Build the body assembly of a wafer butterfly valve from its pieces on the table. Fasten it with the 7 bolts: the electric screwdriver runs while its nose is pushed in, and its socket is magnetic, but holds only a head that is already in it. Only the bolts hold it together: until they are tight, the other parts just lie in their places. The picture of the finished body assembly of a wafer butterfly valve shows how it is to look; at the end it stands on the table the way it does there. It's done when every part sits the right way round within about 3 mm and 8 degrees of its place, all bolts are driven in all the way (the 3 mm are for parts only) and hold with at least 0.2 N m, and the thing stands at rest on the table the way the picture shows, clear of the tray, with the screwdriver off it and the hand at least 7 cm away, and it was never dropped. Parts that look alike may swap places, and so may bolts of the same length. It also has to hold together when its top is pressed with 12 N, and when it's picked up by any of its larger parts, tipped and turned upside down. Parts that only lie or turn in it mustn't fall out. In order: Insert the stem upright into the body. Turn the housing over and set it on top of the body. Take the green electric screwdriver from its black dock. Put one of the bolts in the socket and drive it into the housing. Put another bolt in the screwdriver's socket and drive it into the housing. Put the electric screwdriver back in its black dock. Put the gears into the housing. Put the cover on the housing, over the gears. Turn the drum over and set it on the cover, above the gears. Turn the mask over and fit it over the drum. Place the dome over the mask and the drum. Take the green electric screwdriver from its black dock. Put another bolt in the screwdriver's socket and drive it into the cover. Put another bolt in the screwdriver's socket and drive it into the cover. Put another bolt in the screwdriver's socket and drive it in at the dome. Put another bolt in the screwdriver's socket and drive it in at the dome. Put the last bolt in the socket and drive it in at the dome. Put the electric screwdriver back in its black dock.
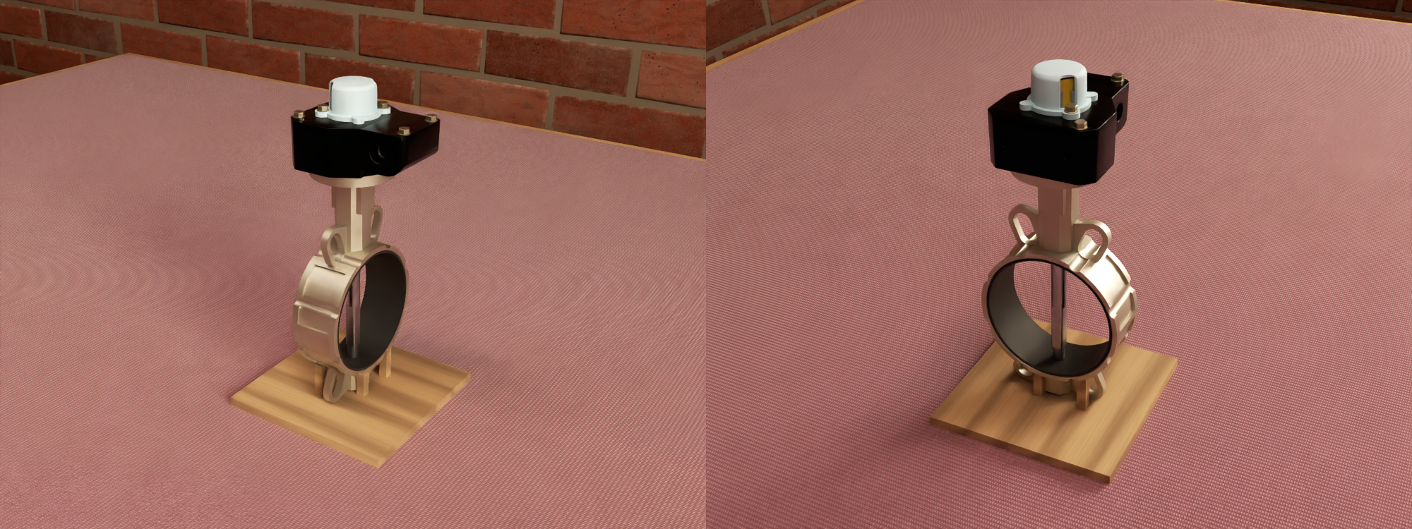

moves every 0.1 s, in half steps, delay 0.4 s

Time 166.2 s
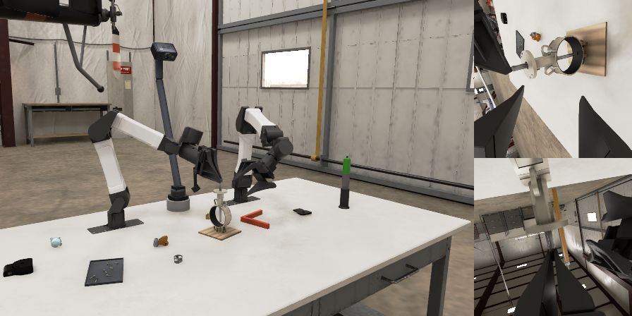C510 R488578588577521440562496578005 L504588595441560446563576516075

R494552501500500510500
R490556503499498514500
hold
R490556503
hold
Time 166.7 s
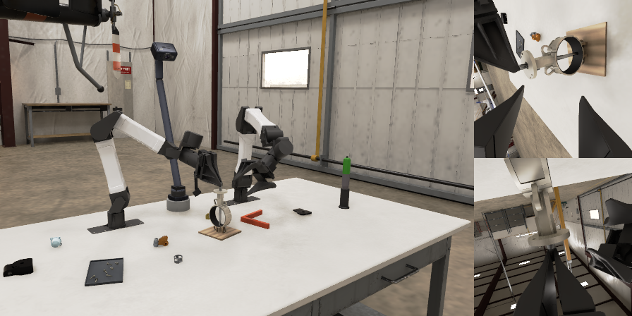C510 R488581587576520438564495577005 L504588595441560446563576516075

hold
hold
hold
hold
hold
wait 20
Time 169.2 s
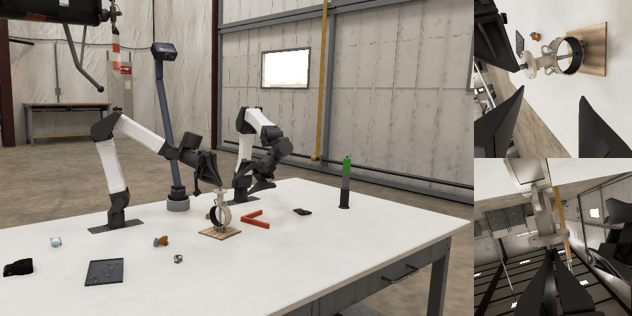C510 R488581587576519438564495577005 L504588595441560446563576516075

hold
L502518497
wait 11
R493532502
R497520500501496511500
R499512502503496510500
R496512502504496508500
R494510501504496505500
R496500502505496504500
R499494502
R499500502504496508500
R499504502503496510500
R496504499497498513500
R494510498495500514500
R493518499494500511500
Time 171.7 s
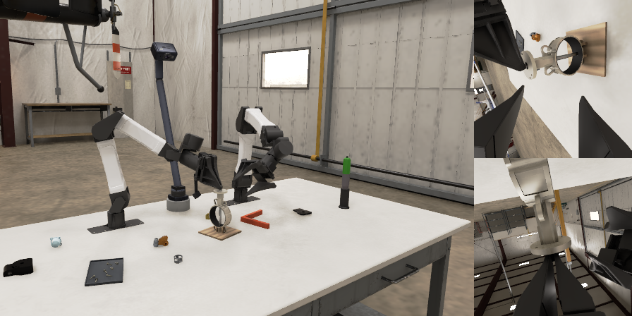C510 R488583587576521438564496577005 L504588595441560446563576516075

R490520500
R488514499494500505500
R488508496496500502500
R491506495500498500500
R492504497503498500500
R495494496504498501500
R497492498505496504500
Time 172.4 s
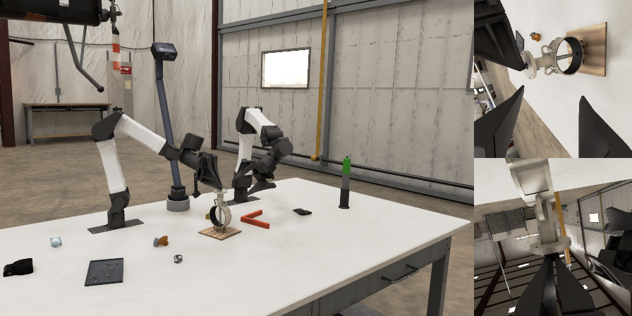C510 R488583588576522439564497577005 L504588595441560446563576516075

R498502499504496505500
R500506500501498508500
R497506500496500512500
R494508501493502512500
R492518501
R490520500494502508500
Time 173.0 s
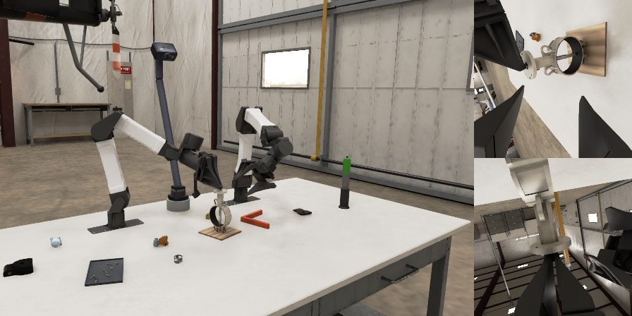C510 R488583587576522439563496578005 L504588595441560446563576516075

R491512495499500502500
R491506495501500498500
hold
R491506495503500500500
hold
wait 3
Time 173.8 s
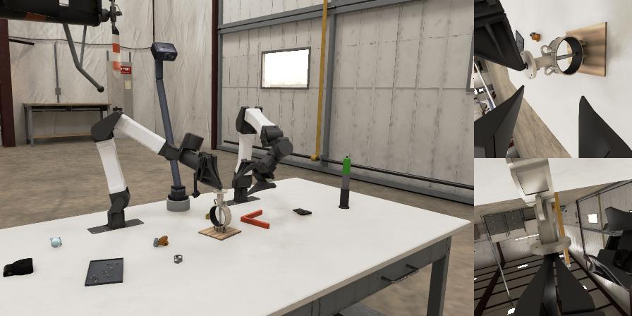C510 R488583587576522439563496578005 L504588595441560446563576516075

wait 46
R494504498
R498496499501500498500
R503490500501500496514
R503488500501500496509
hold
hold
hold
hold
hold
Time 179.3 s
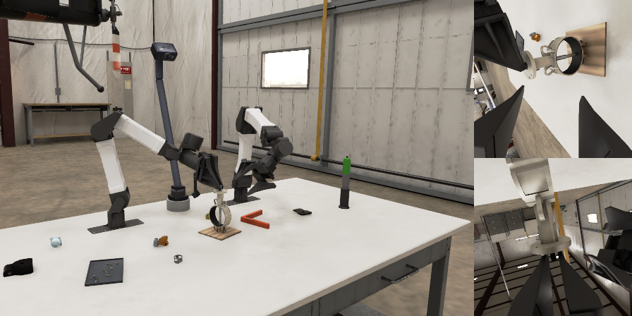C510 R488583587576522439563496578014 L504588595441560447563576516075

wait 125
R502490501 L502514497
R499484502501502496500 L497504500500498497500
R495476504 L491492505494496498500
R488464506 L479482507487494497500
R478452508501504496500 L463472509478494498500
R460432502502508497500 L444452510466492499500
R445414493504514498500 L431436504453492502500
R421406461506524502500 L425428508445490505500
R398408429507534508500 L423426511441490510500
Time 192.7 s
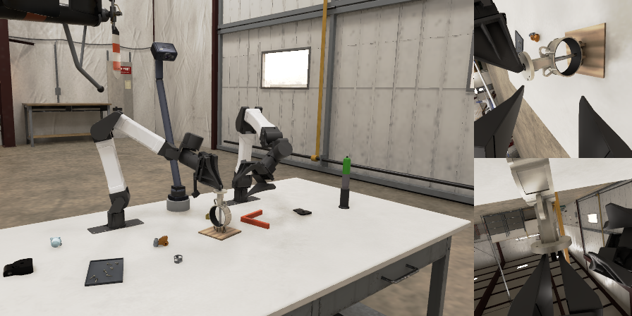C510 R487583588576523440563496578014 L503589596441560446563576516075

R378418410509540515500 L425422512439492516500
R363430399510544520540 L423416511440494519500
R354446404512542524540 L421408510440496525500
R351462417515538527531 L419398510441498527500
R357480420516538528500 L419392516441502533500
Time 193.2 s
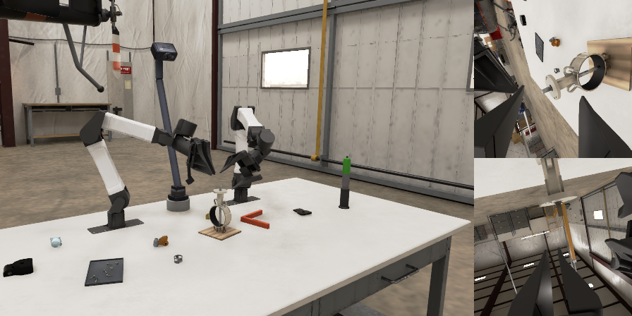C510 R479569585573523435567492573014 L490582601441545433561579499075

R369498418518540529500 L420390524445504535500
R389520414521542529500 L423388537447506539500
R409538412524544528500 L429392549450510542500
R420550410529544525500 L439400559455510541500
R429552409531546519500 L452410559461510538500
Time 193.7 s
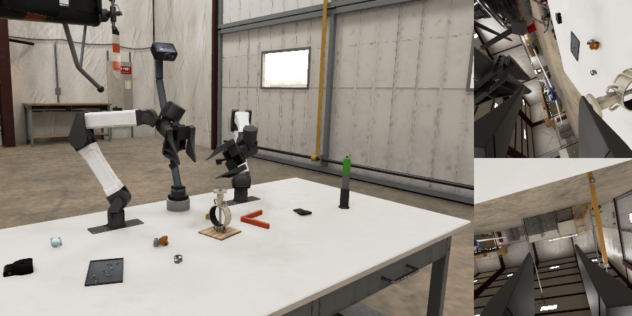C510 R458557569553533422584494554058 L475570605436517425551582475075

R428550411533544513500 L468426548468508531500
R424546415532544507500 L482442536476506524500
R421542423532544502500
R417540428531544499500
R415538437532544495500
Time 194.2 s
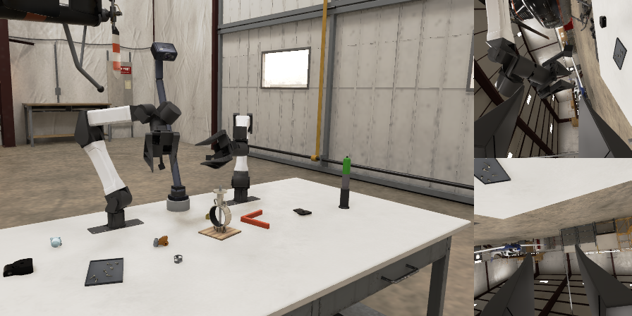C510 R441563550522548415596503526058 L463558613430487430532582453075

R412534444532544492500
R407530450531546489500
R405530456530546488500
R399532460529546485500
R397536463528546484500
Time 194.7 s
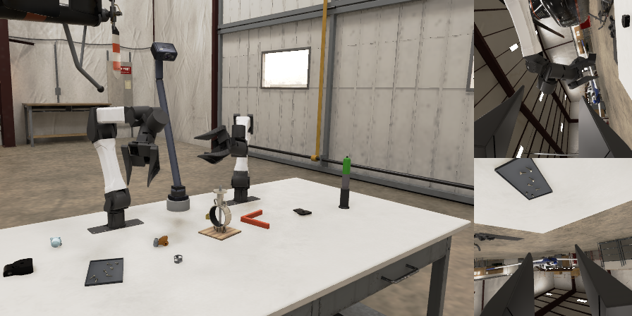C510 R424571534494561421600504496058 L461552616429476433525580445075

R395538472528546481500
R396536475524546478500
R398534471518544476500
R398534461514544475500
R401542448511542476500
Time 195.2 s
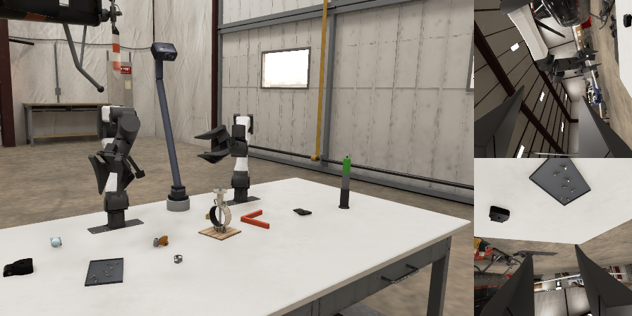C510 R404577525475573436594502466058 L461552616430476433525580445075

R405552434510542475500
R401564418508540476500
R397574407506538476500
R388580406503538477500
R379584411502536478500
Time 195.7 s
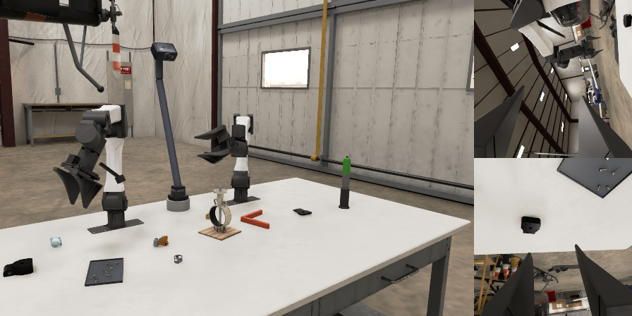C510 R383584520467583455580500440058 L461552616430476433525580445075

R376586424500536480500
R378590435499534482500
R391584448498532483500
R405576456497528485500
R427558464494520488500
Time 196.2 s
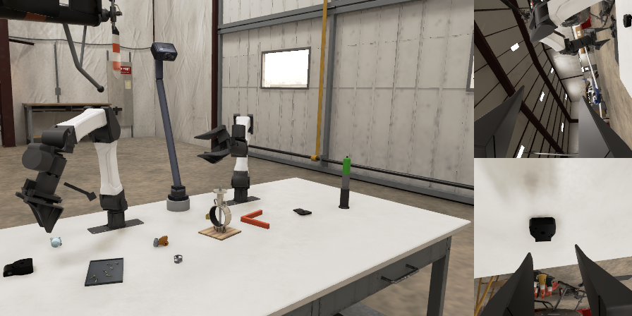C510 R362599508467590471563498423058 L461552616430476433525580445075

R450538466492514491500
R471520472
hold
hold
hold
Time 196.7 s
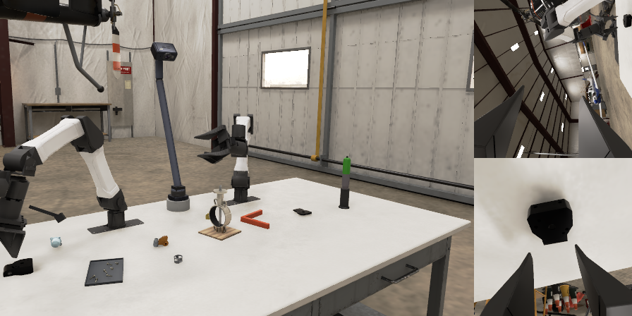C510 R344614503470593480548497412058 L461552616430476433525580445075

hold
hold
hold
hold
hold
hold
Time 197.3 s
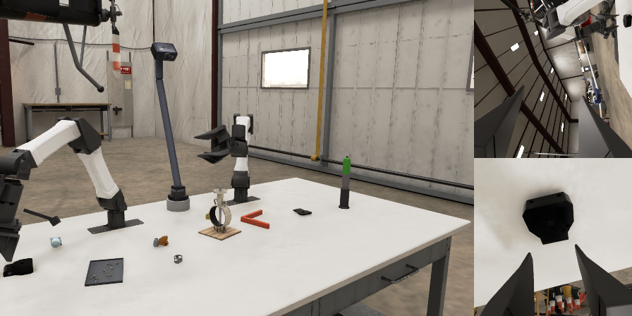C510 R342616502471593479547494412058 L461552616429476433525580445075

hold
hold
hold
hold
hold
hold
hold
hold
hold
hold
hold
hold
hold
hold
hold
hold
hold
L499498504
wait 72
R497506485498502499500
R500512487501500498500
R501524486506498499500
R502540484508498496500
R498552486511500496500
R493558487512502494500
R490550490
R489536491508502496500
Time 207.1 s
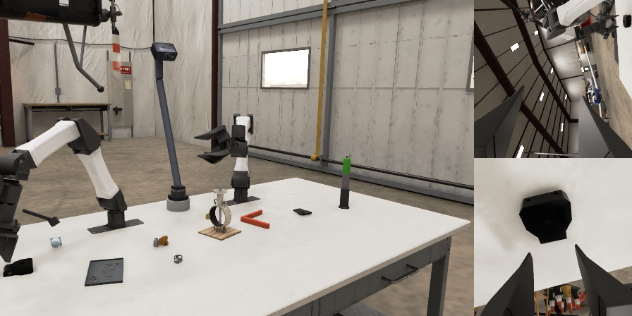C510 R342616501471593479547495412058 L461552617430476433525580445075

R491522493
hold
hold
hold
hold
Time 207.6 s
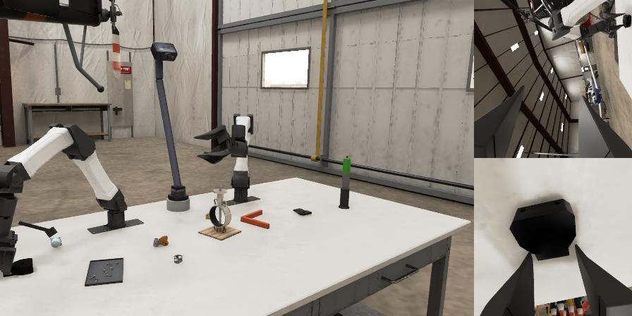C510 R341624500473595485547499412058 L461552617430476433525580445075

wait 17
R498508499503502500476
hold
hold
hold
hold
R496508499501502498491
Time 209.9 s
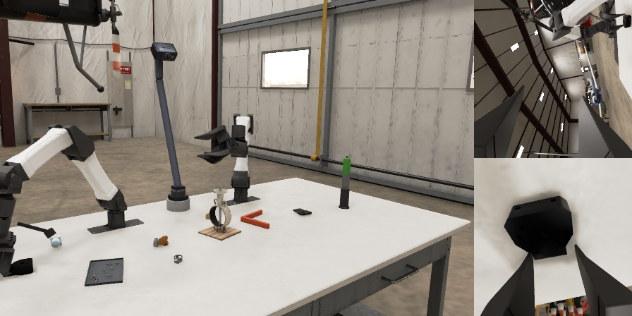C510 R340624499473595484547498412047 L461552617430476433525580445075

hold
hold
R498508499
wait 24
R498492496500502500500 L498490496496496502500
R496466492495502504500 L495478484492494501500
R503444487490500503500 L490472474492492501500
R515424481489500501500 L484472465493488499500
R530404475484498501500 L483474464493486499500
R546384470480494500500 L485476468493486499500
R572378462471490498500 L491486473
R600384456465484496500 L497494475498488499500
R624392455459480494500 L500494480
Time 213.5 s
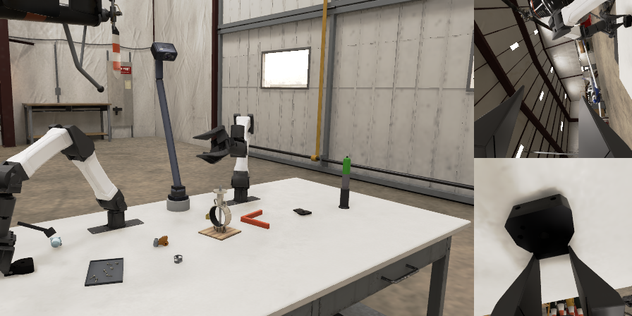C510 R341623499473595484547499412040 L460551615430476433525580445075

R643398456456476491500
R653408462456474488500
R655412463455472486500
R652412464452472483500
R652410471451472482500 L498490493498498499500
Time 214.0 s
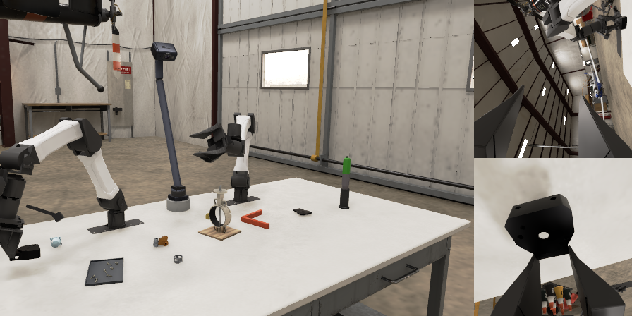C510 R351608494474592472553489416040 L458550612433474430527579445075

R653408482450472479500
R655406494450470476500 L498490493
R656402505451470475500
R653400515452468473500
R652400527455468470500
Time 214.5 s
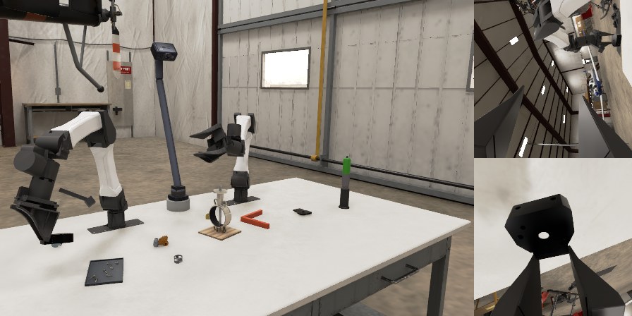C510 R377596490486586451565470430040 L458550612434474429528579445075

R651400534456466468500
R650400545457464467500
R648400554459462465500
R645400567461460465500
R641402582463460463500
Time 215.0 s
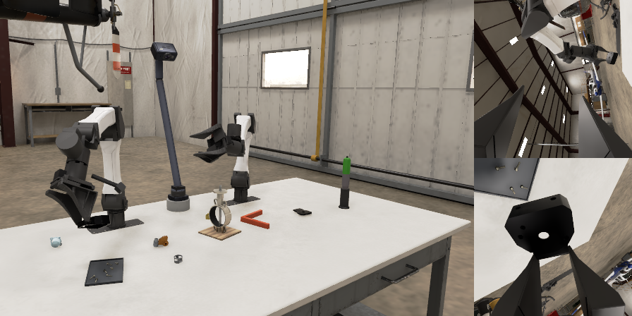C510 R403584492506573432572450452040 L458550612434474429528579445075

R636404596464458462500
R627408607467458461500
R618410615468458460500
R609412620471458459500
R600416626474456459500
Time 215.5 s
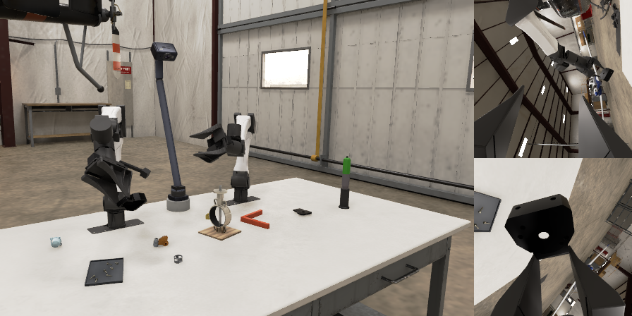C510 R427571503531557424571433479040 L458550612434474429528579445075

R590422628476456459500
R579428630476454459500
R569432630479454458500
R558436634481454460500
R549434639481452460500
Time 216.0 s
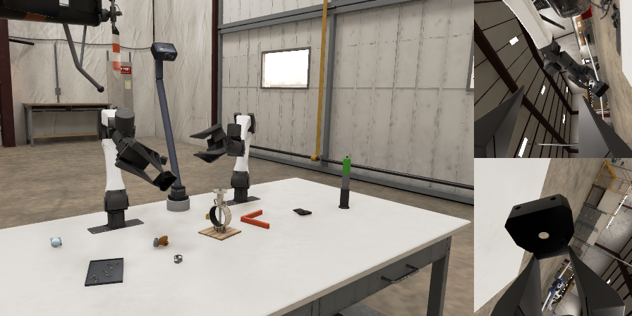C510 R447560523558538428560421507040 L458550612434474429528579445075

R538434643482452458500
R528436646484450459500
R515442646485450461500
R505448646487450462500
R497454644488450460500
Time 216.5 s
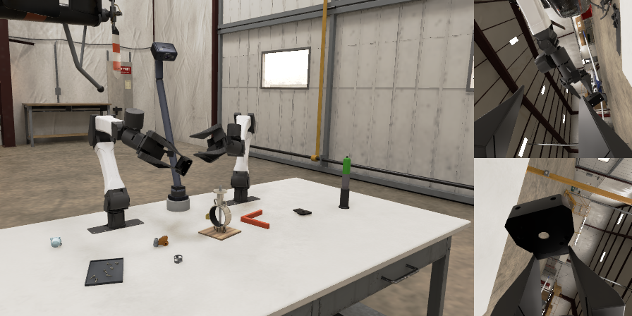C510 R458552546580519443541413528040 L458550612434474429528579445075

R489460644489448461500
R482464638491448463500
R472466633491448463500
R467468624491452465500
R463470613493456467500
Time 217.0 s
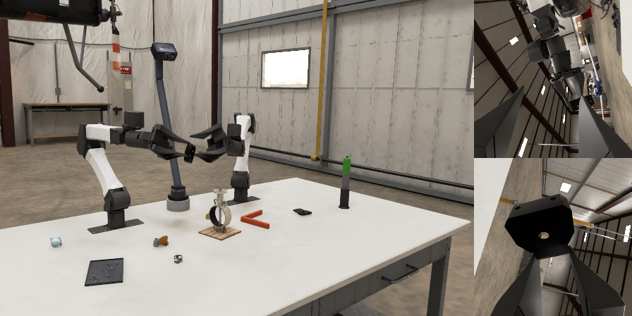C510 R461545570594499466515411543040 L458550612434474429528579445075

R467472591495464474500
R476476567496472479500
R483480545
R490486525
hold
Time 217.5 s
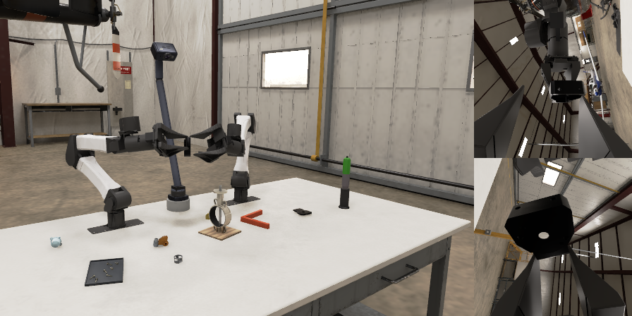C510 R457542592598482493488413548040 L458550612434474429528579445075

hold
R497494508502496494500
hold
hold
hold
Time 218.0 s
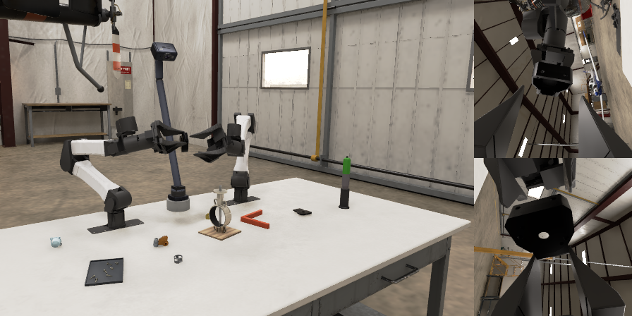C510 R454540600597475503477415548040 L458550612434474429528579445075

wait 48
L495488494498500499500
L489484494498504499500
L479480488500506500500
L468476480500510500500
L461480475501512498500
L460486474503510500500
